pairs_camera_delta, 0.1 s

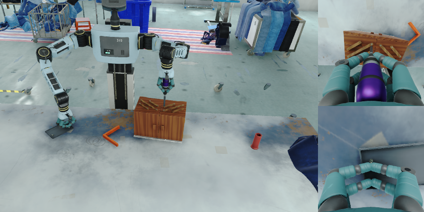R -603 137 1678, -2 84 54, -73 35 -59, 0, tips 19 -5 108, 19 5 108, -19 6 108, -19 -5 107. L 37 -99 1447, -4 82 57, -100 -3 -1, 8, tips 19 12 130, 19 -12 130, -19 -5 128, -19 5 128. Base. Camera 1832, 5 -83 -56

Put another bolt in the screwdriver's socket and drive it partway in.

R: position x=+0 y=+1 z=+1 rotation rx=-0.1 ry=+0.1 rz=-0.2 thumb thumb_x=+0 thumb_y=+3 thumb_z=-2 index index_x=+0 index_y=-4 index_z=-2 middle middle_x=+0 middle_y=-5 middle_z=-2 ring ring_x=+0 ring_y=+4 ring_z=-1 | L: position x=+0 y=-1 z=-1 grip=-8 thumb thumb_x=-3 thumb_y=-25 thumb_z=-15 index index_x=+12 index_y=+39 index_z=-32 middle middle_x=+1 middle_y=+27 middle_z=-19 ring ring_x=+2 ring_y=-29 ring_z=-21 | base forward=+0 left=+0 turn_left=+0.0
